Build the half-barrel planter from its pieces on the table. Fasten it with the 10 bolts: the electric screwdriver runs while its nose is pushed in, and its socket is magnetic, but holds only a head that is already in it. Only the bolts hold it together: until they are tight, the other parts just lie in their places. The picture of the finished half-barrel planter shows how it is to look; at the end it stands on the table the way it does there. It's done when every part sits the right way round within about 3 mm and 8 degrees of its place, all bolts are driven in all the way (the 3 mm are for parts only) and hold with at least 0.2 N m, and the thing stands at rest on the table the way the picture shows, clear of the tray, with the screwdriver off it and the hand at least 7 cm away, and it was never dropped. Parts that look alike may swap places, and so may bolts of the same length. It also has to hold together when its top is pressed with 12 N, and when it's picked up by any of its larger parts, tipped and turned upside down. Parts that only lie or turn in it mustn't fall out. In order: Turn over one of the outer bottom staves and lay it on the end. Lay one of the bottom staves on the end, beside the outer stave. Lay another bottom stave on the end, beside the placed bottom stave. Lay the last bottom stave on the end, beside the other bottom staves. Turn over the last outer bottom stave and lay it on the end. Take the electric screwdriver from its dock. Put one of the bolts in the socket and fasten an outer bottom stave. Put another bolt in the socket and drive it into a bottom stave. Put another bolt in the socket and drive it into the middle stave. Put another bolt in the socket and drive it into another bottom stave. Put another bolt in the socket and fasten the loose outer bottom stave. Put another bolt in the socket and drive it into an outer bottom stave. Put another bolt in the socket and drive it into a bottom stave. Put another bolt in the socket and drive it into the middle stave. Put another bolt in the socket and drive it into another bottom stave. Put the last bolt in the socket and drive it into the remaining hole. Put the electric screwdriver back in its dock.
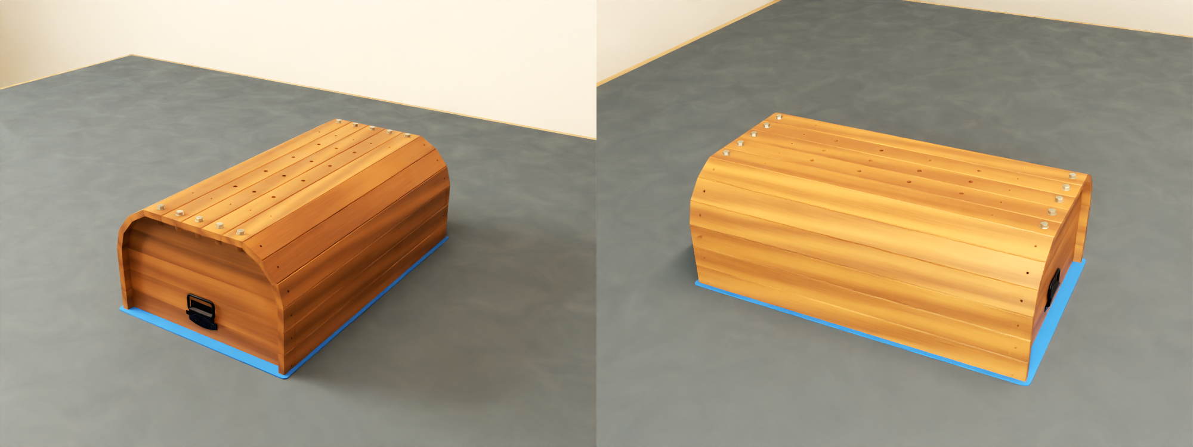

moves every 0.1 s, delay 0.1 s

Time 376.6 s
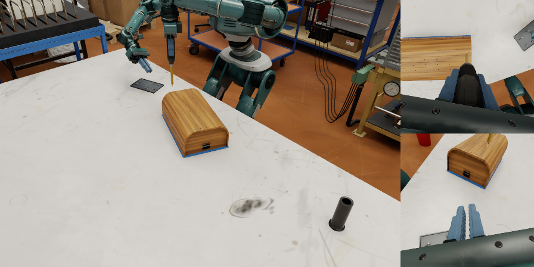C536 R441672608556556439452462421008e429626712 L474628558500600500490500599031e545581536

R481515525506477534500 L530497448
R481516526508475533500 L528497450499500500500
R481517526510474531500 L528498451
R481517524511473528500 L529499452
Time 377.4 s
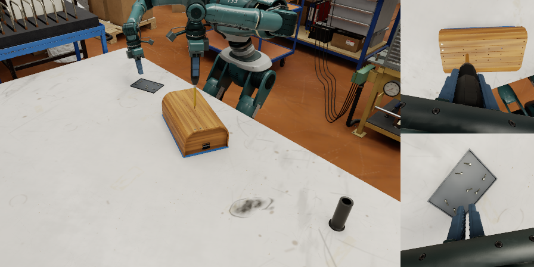C536 R426686628513598486549481415008e426618709 L498628516500600500490500599031e571587528

R492521512507488509500 L521509466
R495520508504493505500 L514510475
R497518504502497502500 L508510485
R499515502 L504508491
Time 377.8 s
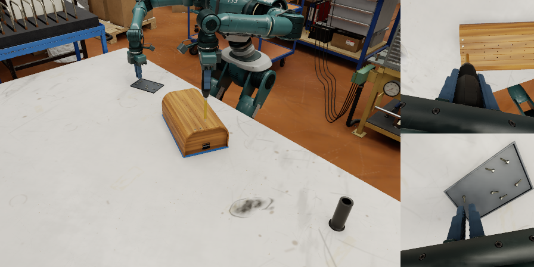C536 R422694634500600499566499425008e426620707 L507632501500600500490500599031e576589527

R500510501 L501505497
R500506500 L500502499
hold
hold
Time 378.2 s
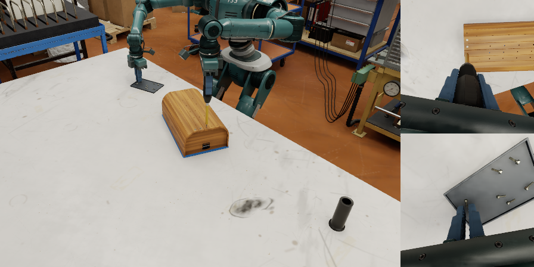C536 R421699634500600499567500426008e426622706 L508635499500600500490500599031e577590527

hold
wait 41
L500500501
L500501501
L500502501
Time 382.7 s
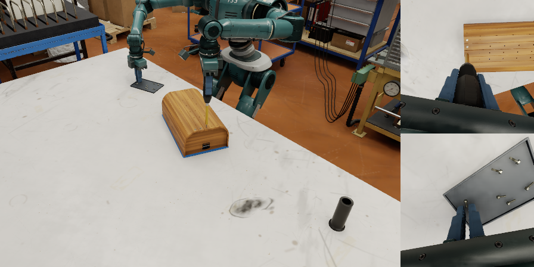C536 R422699634500600499567500426008e426622706 L508636499500600500490500599031e577590527

hold
L500501500
L500501500
hold
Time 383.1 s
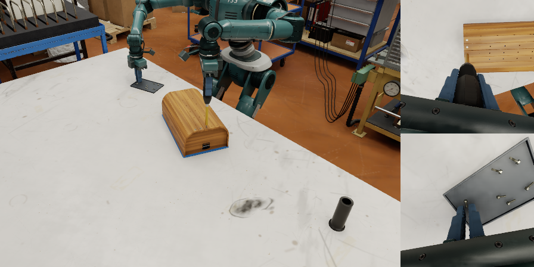C536 R422699634500600499567500426008e426622706 L508637499500600499490501599031e577591527

hold
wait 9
L499500500
L499501500
L500502501
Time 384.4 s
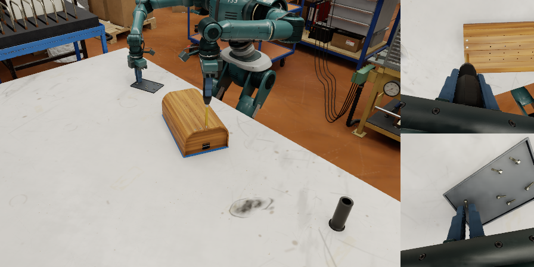C536 R422699634500600499567500426008e426622706 L508637499500600500490500599031e577591527

L500502501
L500502501
hold
L500501500
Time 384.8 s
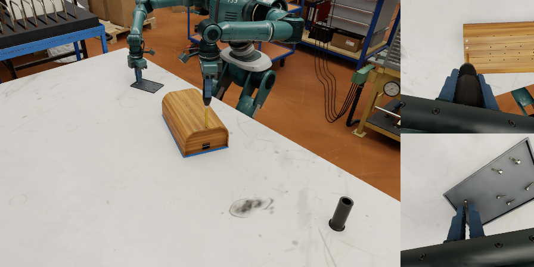C536 R422699634500600499567500426008e426622706 L508638499500600499490501599031e577591527

hold
hold
hold
hold
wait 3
